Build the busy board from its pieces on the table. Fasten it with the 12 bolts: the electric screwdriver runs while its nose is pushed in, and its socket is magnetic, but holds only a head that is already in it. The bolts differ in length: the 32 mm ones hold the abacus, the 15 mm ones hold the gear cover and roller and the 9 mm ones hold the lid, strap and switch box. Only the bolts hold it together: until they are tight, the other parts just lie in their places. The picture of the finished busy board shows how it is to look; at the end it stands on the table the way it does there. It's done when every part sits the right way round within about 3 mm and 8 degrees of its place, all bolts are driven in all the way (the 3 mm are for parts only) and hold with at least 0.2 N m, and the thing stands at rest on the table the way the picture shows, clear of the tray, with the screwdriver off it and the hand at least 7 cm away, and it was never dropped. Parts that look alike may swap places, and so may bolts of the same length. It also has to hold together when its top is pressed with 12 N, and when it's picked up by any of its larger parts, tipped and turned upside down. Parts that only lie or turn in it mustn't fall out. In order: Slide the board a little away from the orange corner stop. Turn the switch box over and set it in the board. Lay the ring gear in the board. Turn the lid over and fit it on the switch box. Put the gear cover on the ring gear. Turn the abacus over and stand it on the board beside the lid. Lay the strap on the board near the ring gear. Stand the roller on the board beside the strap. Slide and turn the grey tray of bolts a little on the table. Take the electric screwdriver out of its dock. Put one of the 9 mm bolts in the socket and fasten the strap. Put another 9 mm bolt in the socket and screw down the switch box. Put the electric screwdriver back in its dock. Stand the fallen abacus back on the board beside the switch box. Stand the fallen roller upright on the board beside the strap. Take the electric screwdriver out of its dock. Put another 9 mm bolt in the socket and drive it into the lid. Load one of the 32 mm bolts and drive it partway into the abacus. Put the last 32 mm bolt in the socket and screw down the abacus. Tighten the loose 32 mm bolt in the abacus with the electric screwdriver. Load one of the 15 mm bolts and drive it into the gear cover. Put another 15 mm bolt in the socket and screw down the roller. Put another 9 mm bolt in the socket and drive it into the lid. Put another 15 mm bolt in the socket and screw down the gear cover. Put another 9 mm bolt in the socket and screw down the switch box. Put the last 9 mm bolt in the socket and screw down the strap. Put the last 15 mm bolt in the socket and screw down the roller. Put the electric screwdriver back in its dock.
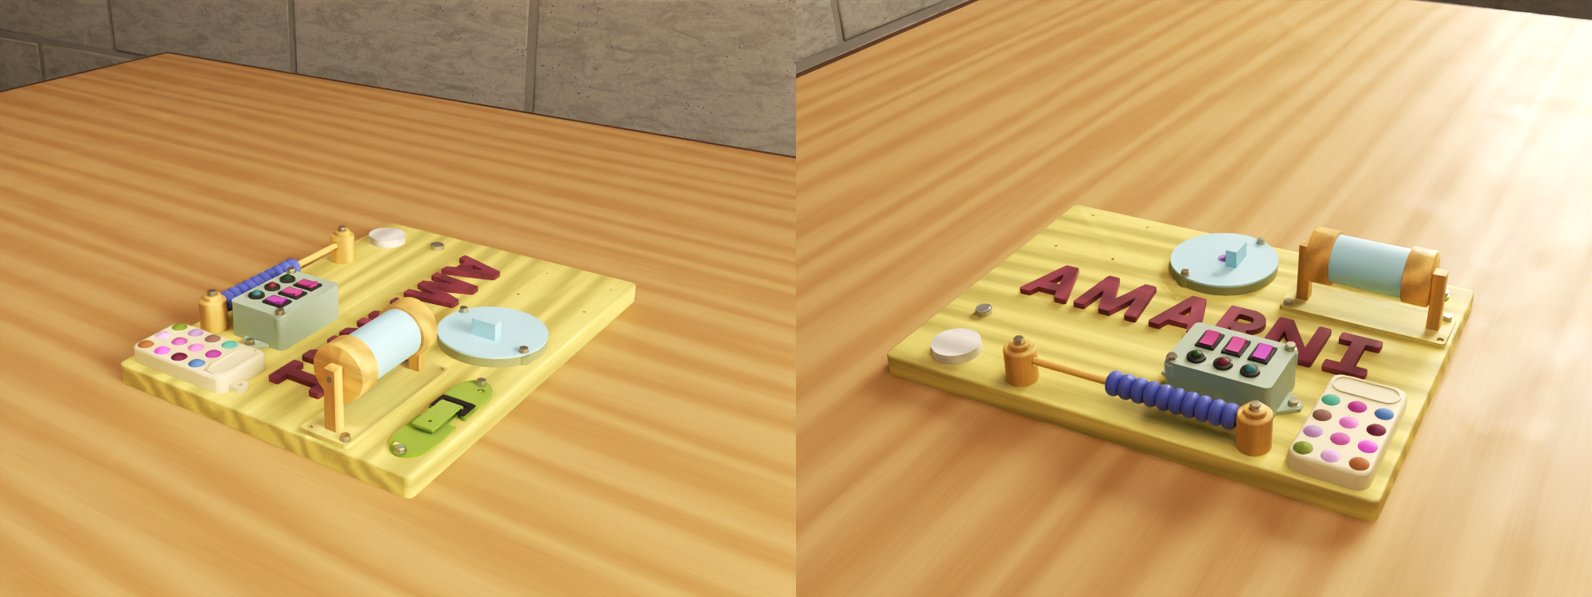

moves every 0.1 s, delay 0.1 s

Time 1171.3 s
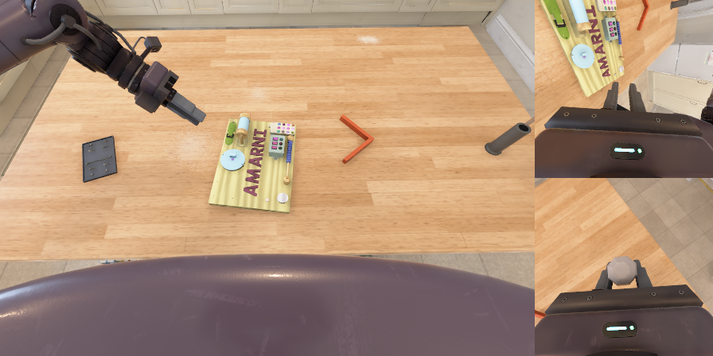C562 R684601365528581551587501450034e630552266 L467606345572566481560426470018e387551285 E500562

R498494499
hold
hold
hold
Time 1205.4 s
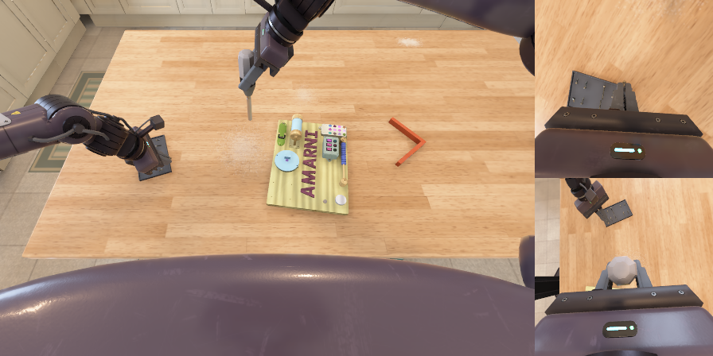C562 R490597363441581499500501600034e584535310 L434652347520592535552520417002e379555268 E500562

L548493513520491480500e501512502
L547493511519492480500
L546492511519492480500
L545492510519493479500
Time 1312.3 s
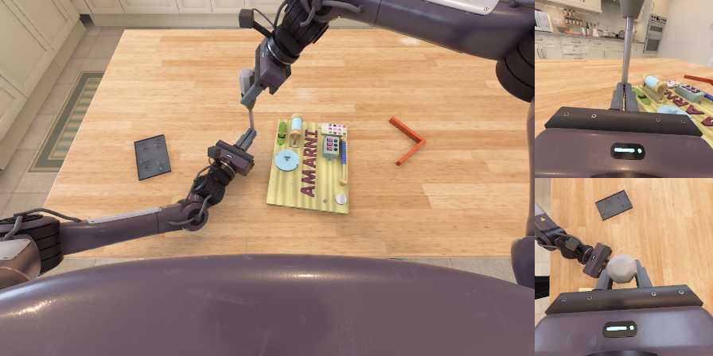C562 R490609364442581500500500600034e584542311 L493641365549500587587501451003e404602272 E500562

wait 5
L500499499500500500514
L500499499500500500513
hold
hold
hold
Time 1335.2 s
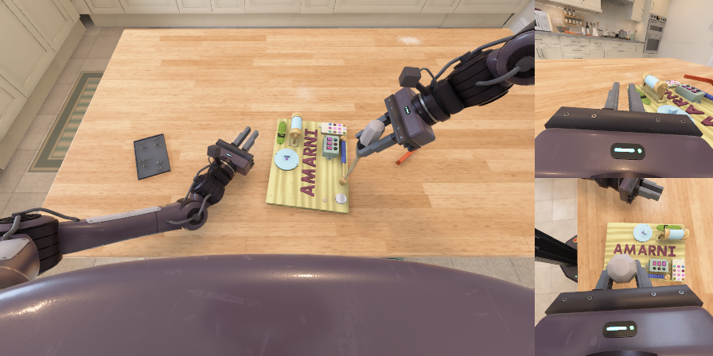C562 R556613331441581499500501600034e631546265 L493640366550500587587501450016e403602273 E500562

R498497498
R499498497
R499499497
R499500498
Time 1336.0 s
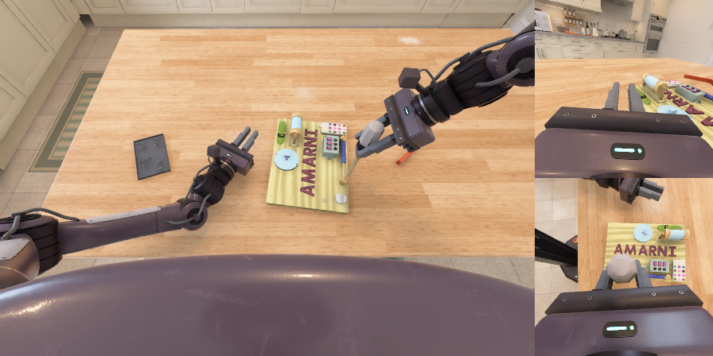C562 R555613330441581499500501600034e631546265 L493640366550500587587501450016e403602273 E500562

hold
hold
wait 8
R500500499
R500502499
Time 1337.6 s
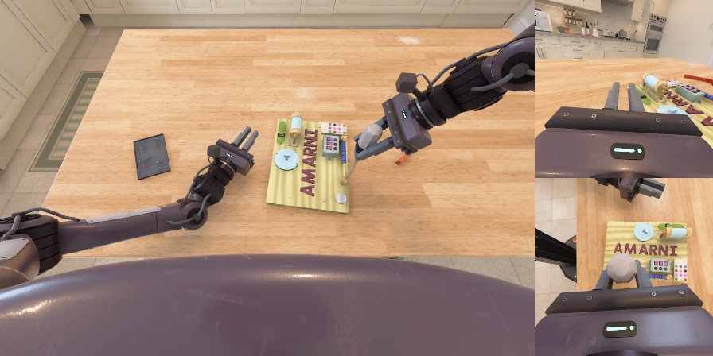C562 R555615330441581499500501600034e631547265 L493640366550500587587501450016e403602273 E500562

R499503498
R500503498
R500503498
R500503499
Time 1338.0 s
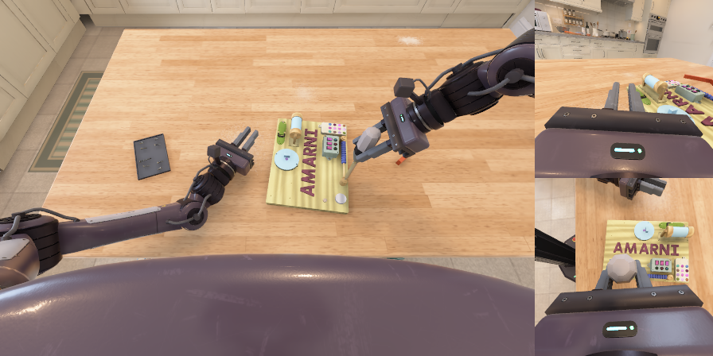C562 R555617330441581499500501600034e631547265 L493640366550500587587501450016e403602273 E500562

R500502499
hold
R499500499
hold
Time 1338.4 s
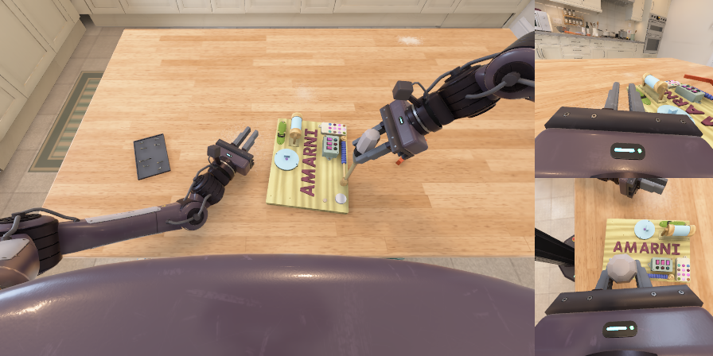C562 R556619330441581499500501600034e631548265 L493640366550500587587501450016e403602273 E500562

hold
R500500499
hold
hold
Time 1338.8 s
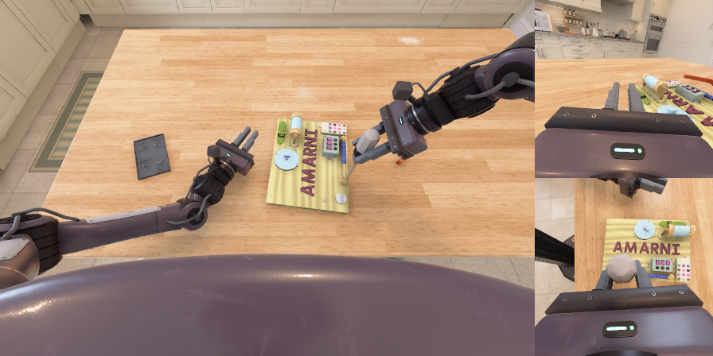C562 R556619330441580499500501600034e631548265 L493640366550500587587501450016e403602273 E500562

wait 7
R499499499
R499498499
R499497499
R498496499
hold
R499498499
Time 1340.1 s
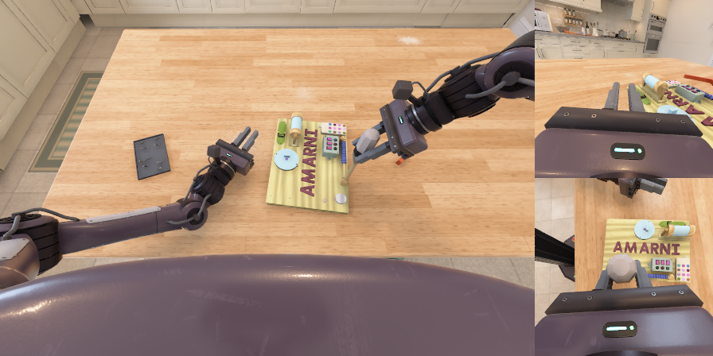C562 R555618330441581499500501600034e631548265 L493640366550500587587501450016e403602273 E500562

hold
R499500499
R499500499
R499500499
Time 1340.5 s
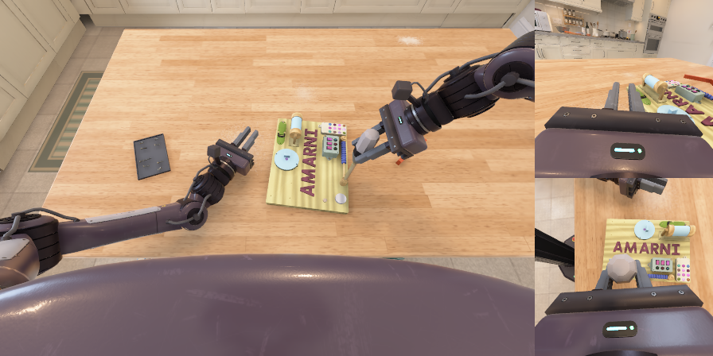C562 R555619330441581499500501600034e631548265 L493640366550500587587501450016e403602273 E500562

hold
hold
hold
hold
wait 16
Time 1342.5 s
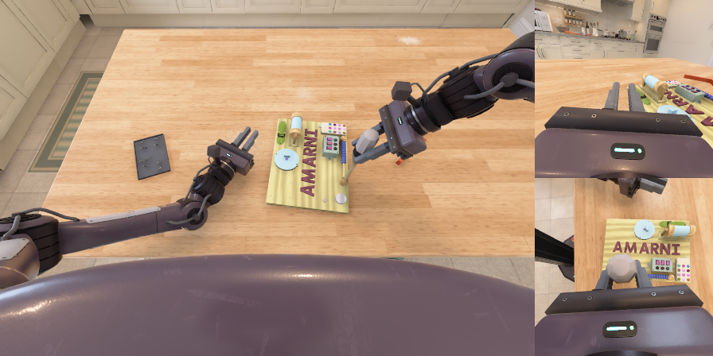C562 R555619330441581499500501600034e631548265 L493640366550500587587501450016e403602273 E500562

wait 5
R500501498 L502499496499500501500
R500504498 L506500490497500502503
R500505498 L511502482494501504500
R500505498 L517503475490502506500
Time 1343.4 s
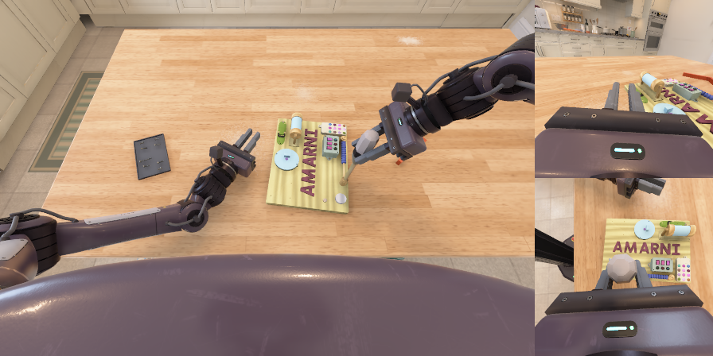C562 R555620330441580500500500600034e631548265 L495641363550504587587501450016e403602273 E500562

R500505498 L521503469487502508495
L524503465486502509493
L525503463485502510500e501497503
L525505463485502510500
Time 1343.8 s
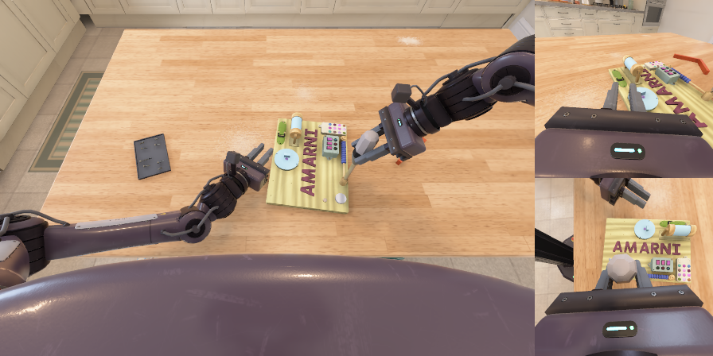C562 R556620330440580500500500600034e631548265 L505642349550527582585502447019e401600272 E500562

L525505463485502509500
R500504498 L524505462485502509500
R500504498 L522505464486502509500
L520506467487502508500
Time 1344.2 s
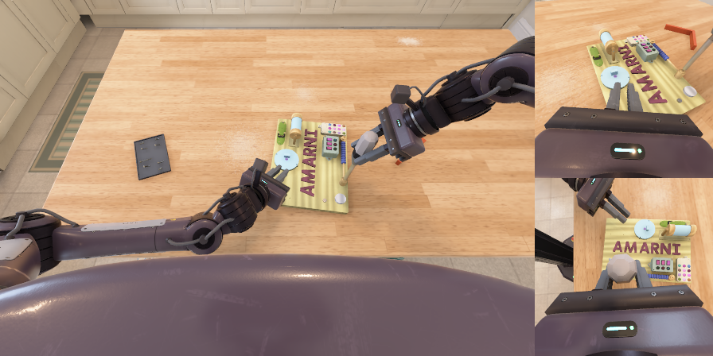C562 R556621331440580500500500600034e631548266 L516645333547552572583502444012e404602273 E500562

L515508475490502506500
L510510484494501504503
R499502499 L504512491497501502500
R499499499 L501511495
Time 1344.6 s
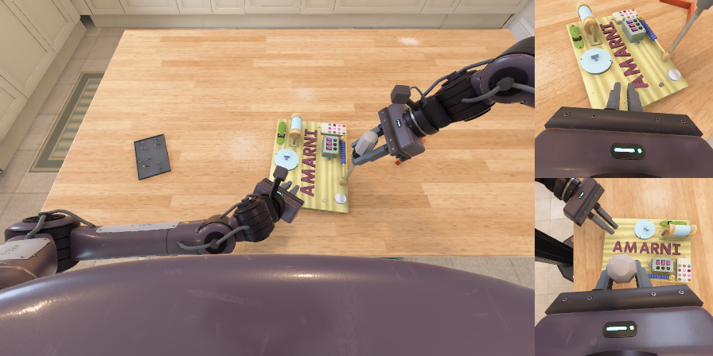C562 R555621331440580500500500600034e631548266 L522649324543564564582502443012e409606274 E500562

R498498499 L498509498499500500500
R498499499 L499506500500500500503
L500503500500500500495
R499500499
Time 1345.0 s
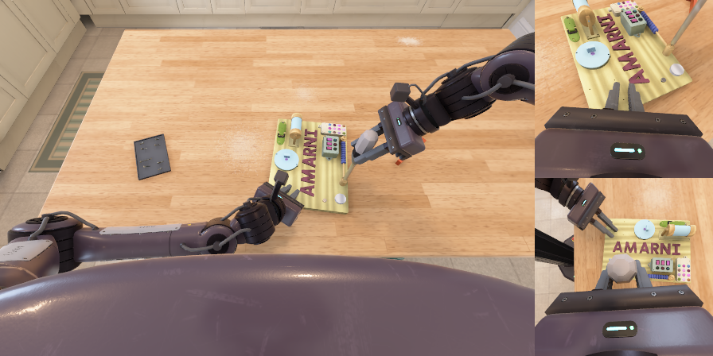C562 R555620331441581499500501600034e631548266 L522653324543565563582502442015e410606274 E500562

L499499499
hold
hold
hold
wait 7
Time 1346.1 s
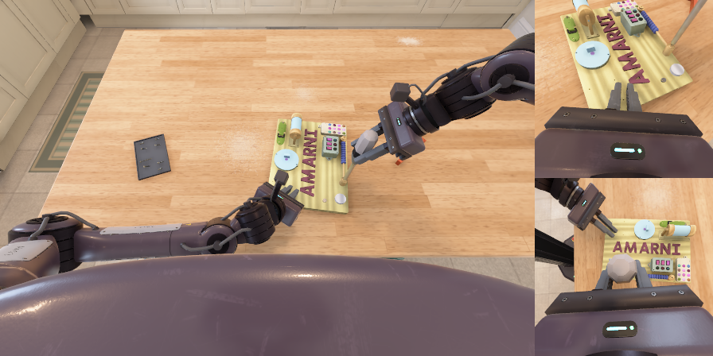C562 R555620331441581499500501600034e631548266 L522653324543565563582501442009e410606274 E500562

hold
hold
L499500498
L499502498
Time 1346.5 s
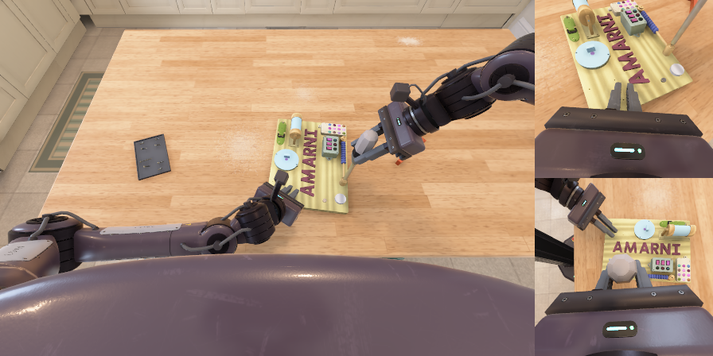C562 R555620331441581499500501600034e631548266 L522653324543565563582501442009e410606274 E500562

L499504498
L499505499
L499504499
R500499499 L499503498
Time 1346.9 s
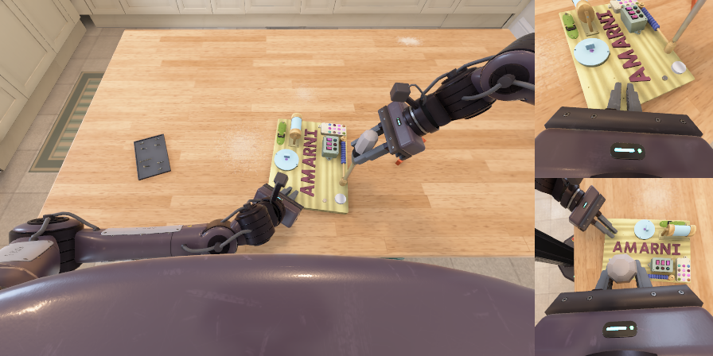C562 R555620331441581499500501600034e631548266 L521655324543565563582501442009e410607274 E500562

L499502498
L499502499
L499502499
L498503499
L498504499
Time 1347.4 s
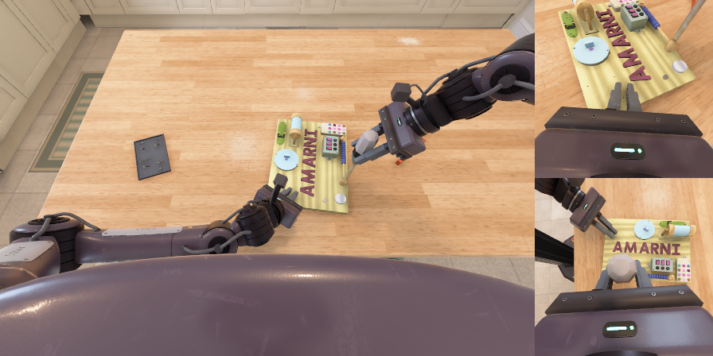C562 R555620331441580499500501600034e631548266 L521656323544565563582501442009e410607273 E500562

hold
R499497500
R499495500
R498491500
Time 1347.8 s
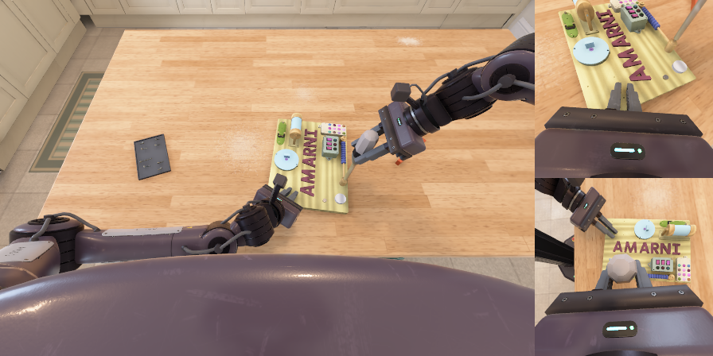C562 R555620331441581499500501600034e631548266 L521656324544564563582501442009e410607273 E500562

R498487499
R499488499
R500491499
hold
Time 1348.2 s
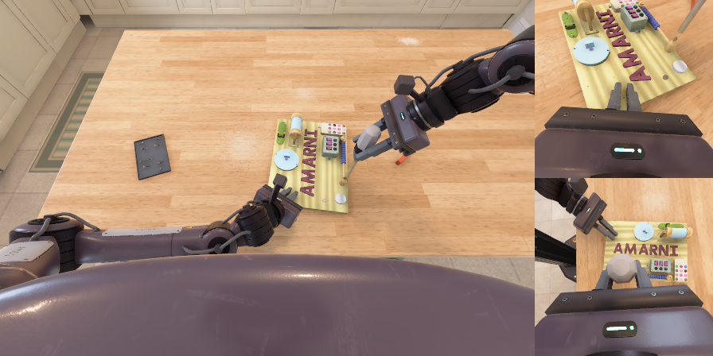C562 R555616331441581499500501600034e631548266 L521656324544564563582501442009e410607273 E500562

hold
R499498499
hold
hold
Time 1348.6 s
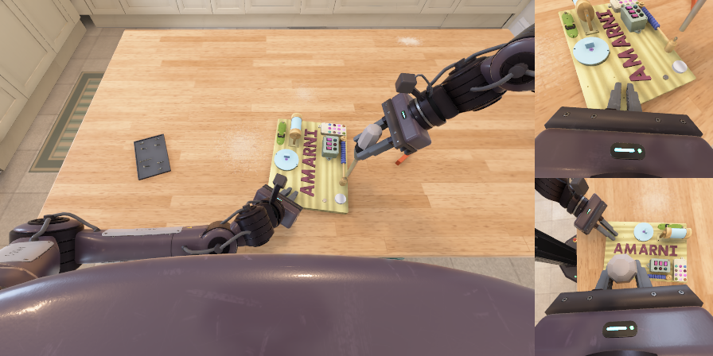C562 R555615331441581499500501600034e631547265 L521656324544564563582501442009e410607273 E500562

hold
hold
hold
hold
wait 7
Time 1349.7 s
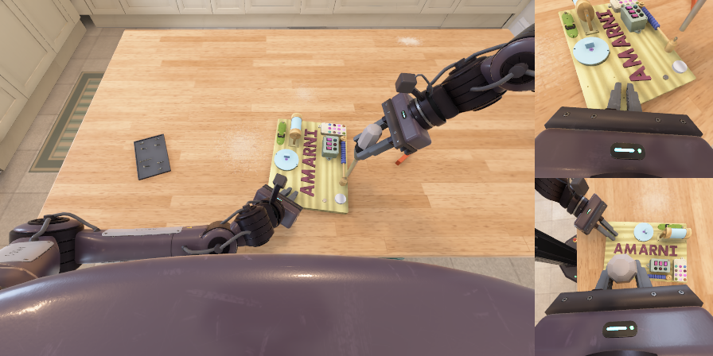C562 R555615331441581499500501600034e631547265 L521656324544564563582501442009e410607273 E500562

hold
hold
hold
hold
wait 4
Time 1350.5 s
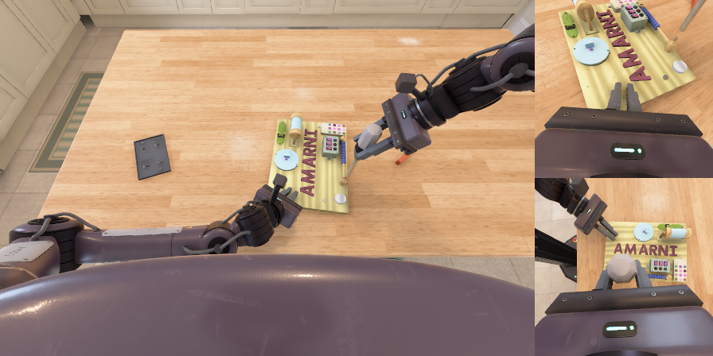C562 R555615331441581499500501600034e631547265 L521656324544564563582501442009e410607273 E500562

hold
hold
hold
hold
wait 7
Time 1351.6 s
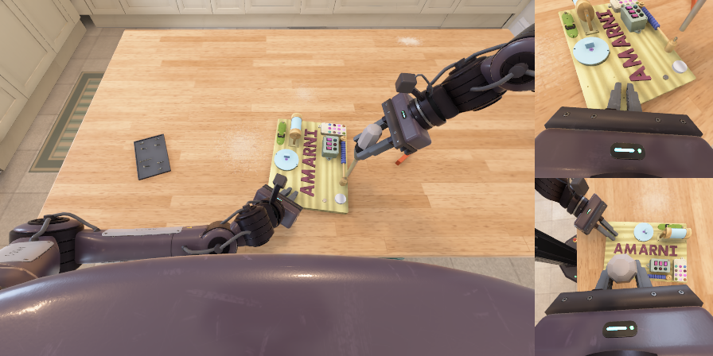C562 R555615331441581499500501600034e631547265 L521656324544564563582501442009e410607273 E500562

hold
hold
hold
hold
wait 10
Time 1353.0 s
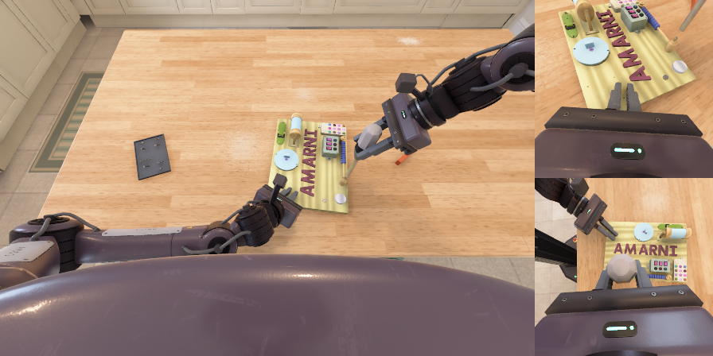C562 R555615331441581499500501600034e631547265 L521656324544564563582501442009e410607273 E500562

hold
hold
hold
hold
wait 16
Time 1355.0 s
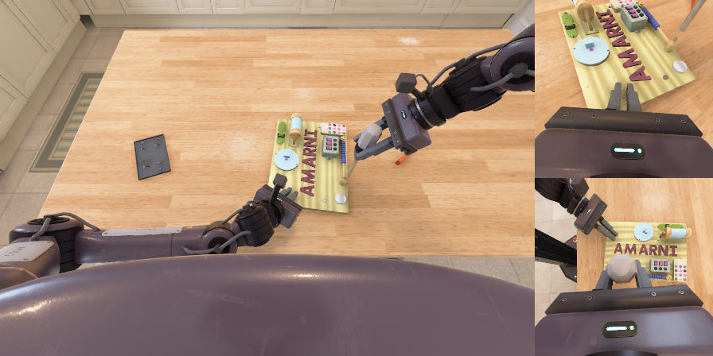C562 R555615331441581499500501600034e631547265 L521656324544564563582501442009e410607273 E500562

hold
hold
hold
hold
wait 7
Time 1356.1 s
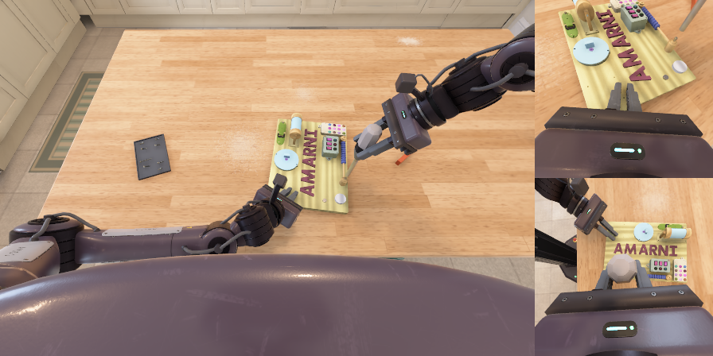C562 R555615331441581499500501600034e631547265 L521656324544564563582501442009e410607273 E500562

hold
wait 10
R499497499
R499495499 L499502498
R499491500 L499499498
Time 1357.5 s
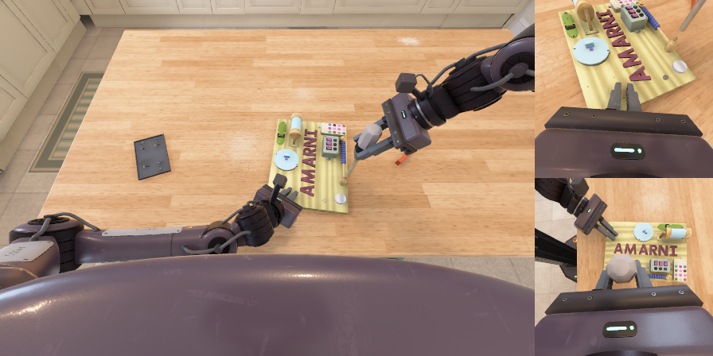C562 R555615331441581499500501600034e631547265 L521656324544564563582501442009e410607273 E500562

R498487501 L499494498
R493485502 L498488500499499499500
R488486503 L496483500
R483489506 L489484502496496497500
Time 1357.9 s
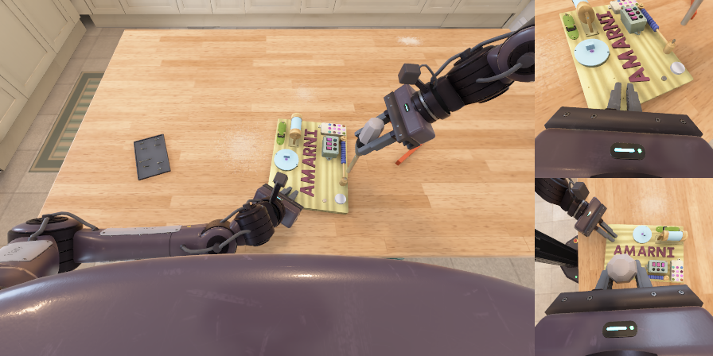C562 R554611331441581499500501600034e630546266 L521653323543565563582500443009e409606273 E500562

R478492510e492493519 L480487505491491494500
R476493512 L469493507486485492500
R475493513 L460498509482481490500e485502466
R474494512 L455501510480478488500
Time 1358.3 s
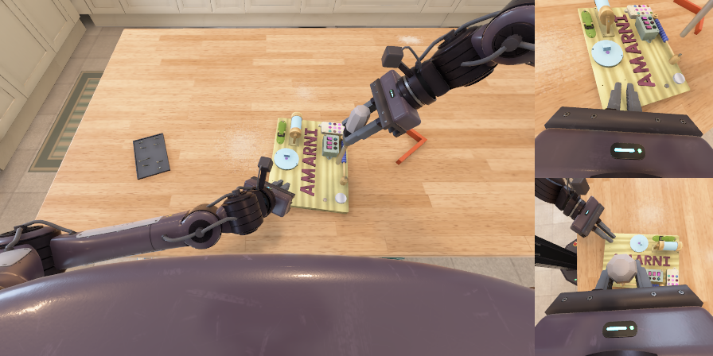C562 R546606336441581499500501600034e627543273 L513647326541569560588487455009e403605267 E500562

R474495512 L454503510479477488500
R474494512 L453505512479475490500
R474492512 L453505513480474491500
R475493511 L452504512481473491500
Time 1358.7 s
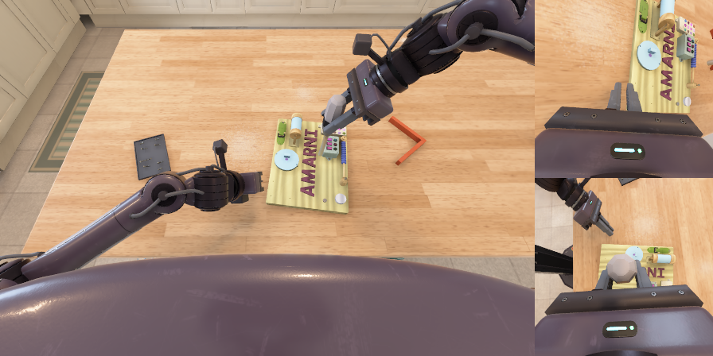C562 R535605341441581499500501600034e622541283 L493649331534580550593463495009e402609254 E500562

R475493511 L452503511481473492500
R474494511 L453503512482472493500e502498518
R474494511 L454503513483471494500e489484526
R474494512 L454503514483471495500e481474529
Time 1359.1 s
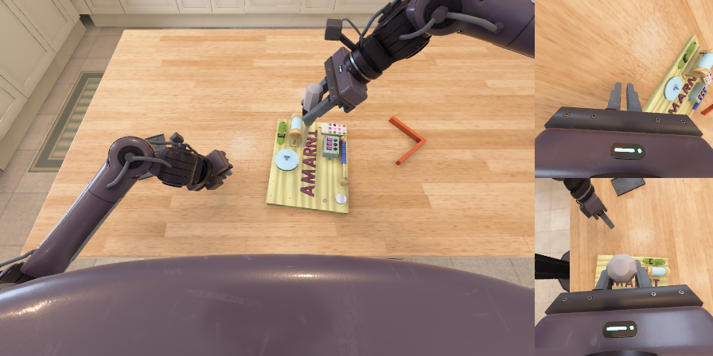C562 R523603347441581499500501600034e614540292 L472651336527588539580457543009e404610255 E500562

R475493512 L454502513484470496500e480470528
R475494511 L453502512485470497500e481470525
R475494512 L453503512485469498500e484470523
R475493512 L453503512486469499500e488471522
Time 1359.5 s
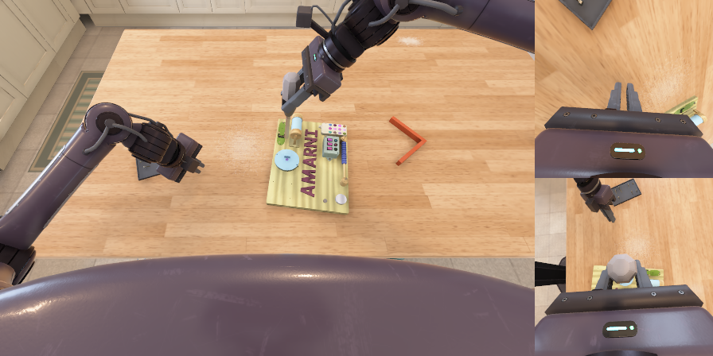C562 R512601352441581499500501600034e606539299 L451653341518595526548468582009e395597265 E500562

R475493512 L452503512487469500500e491473520
R475493512 L452502511488468501500e494475520
R476493512 L453501511489468502500e497473522
R477494511 L457500510490470503500e500473523
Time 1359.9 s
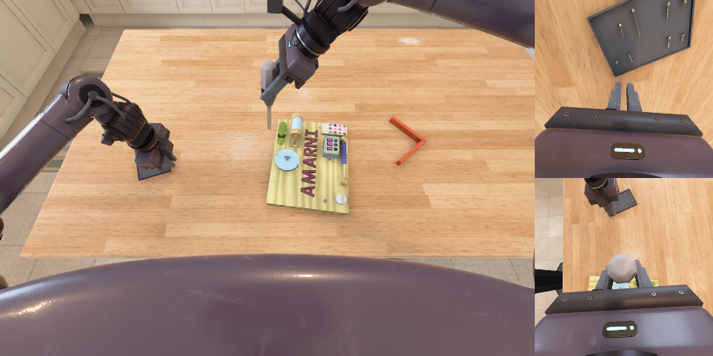C562 R501599358441581499500501600034e595537306 L430655346509599513503487599009e390585273 E500562

R479494509 L461500509491473504500e503475523
R484495507 L470499507494479504500e504482519
R490495505 L481498504496485503500e505489514
R496496502 L490499501498492502500
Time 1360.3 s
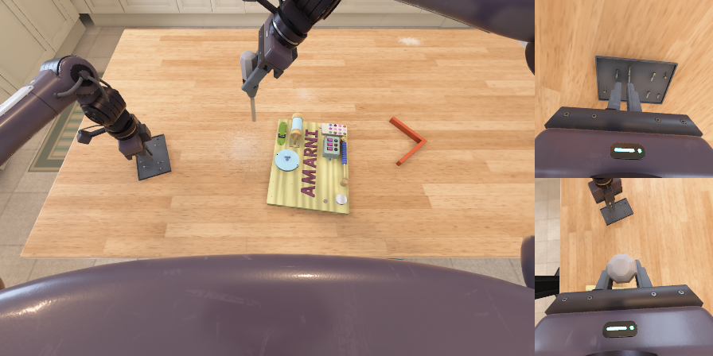C562 R491597363441581499500501600034e586536309 L413655350502600502464499593009e390574281 E500562

hold
L500499498500500500500
L501499499500500500500
L501499499
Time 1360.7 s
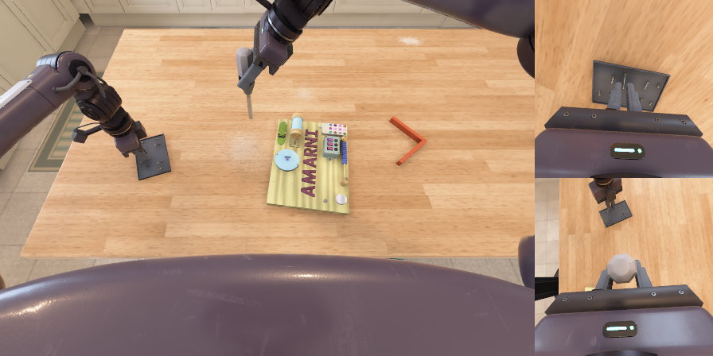C562 R490596364441581499500501600034e584535310 L410655350501600500458501591009e390573282 E500562

hold
hold
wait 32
L500500499
L499502498500501500500e501496504
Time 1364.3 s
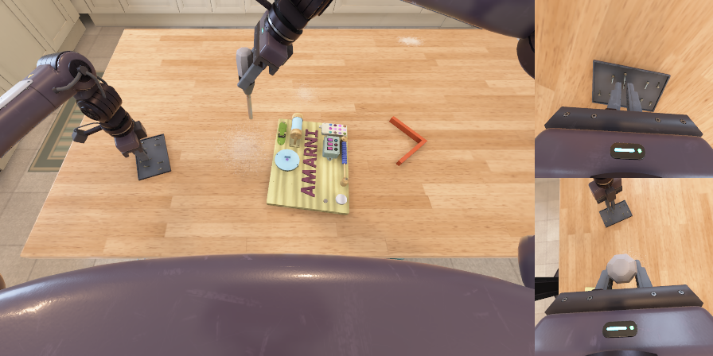C562 R490597364441581499500501600034e584535310 L410655351500600500457501591009e391573282 E500562

L499504498500502500500
L498505498500502500500
L498506497500502500500e501497503
L499506497
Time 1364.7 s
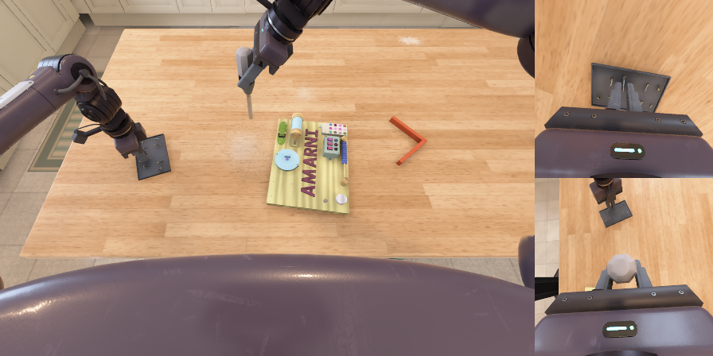C562 R490596364441581499500501600034e584535310 L409657350500600499459501591009e390572282 E500562

L500504499501501500500
L500503498e502498504
L500502498
L501501499500500500503
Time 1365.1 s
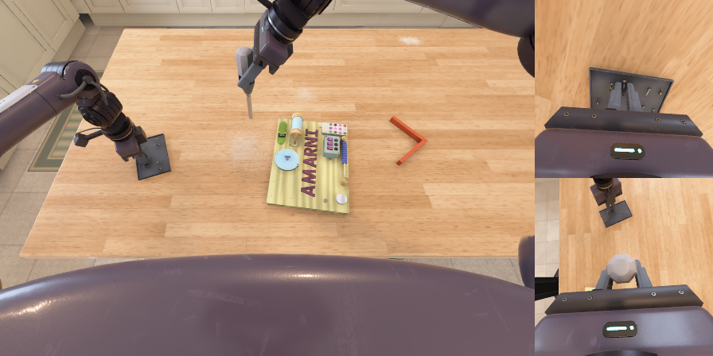C562 R490596364441581499500501600034e584535310 L409660350500600500461501592009e390571282 E500562

L501501499500500500503
L501500499500500500503
L501500499500500500503
L501500499500500500503
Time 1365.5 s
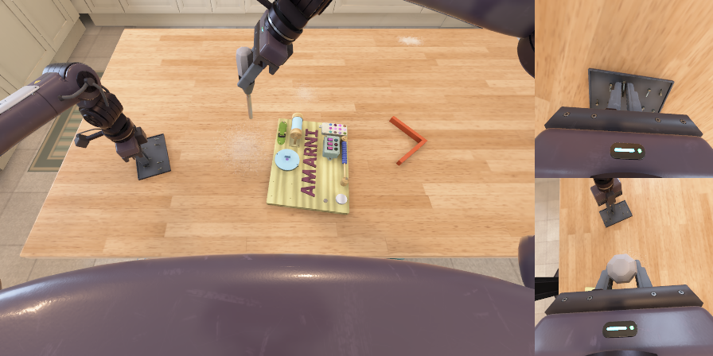C562 R490596364441581499500501600034e584535310 L409660350501600500461501592009e390571283 E500562

L501500500500500500495
L501500499
hold
hold
